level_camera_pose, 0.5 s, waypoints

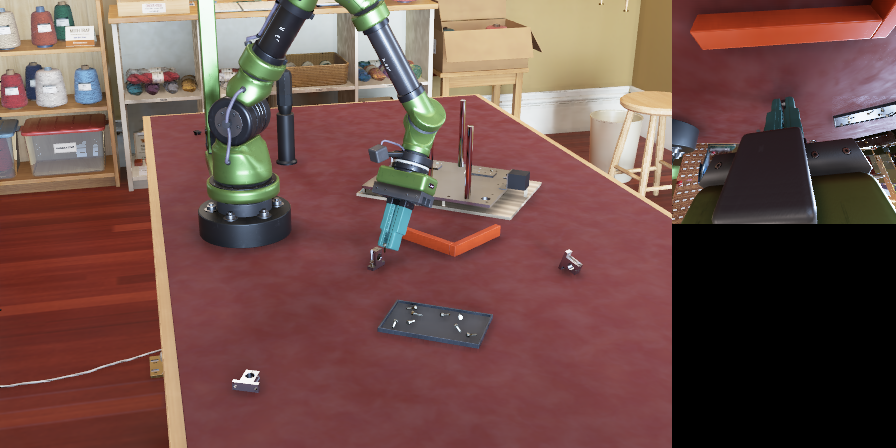R 84 585 1385, -29 88 -39, 80 0 -59, 6. Camera 617, 0 37 93, 100 1 0
R521646596471588461580500441006

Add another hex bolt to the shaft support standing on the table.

R520648595472588461581500441007
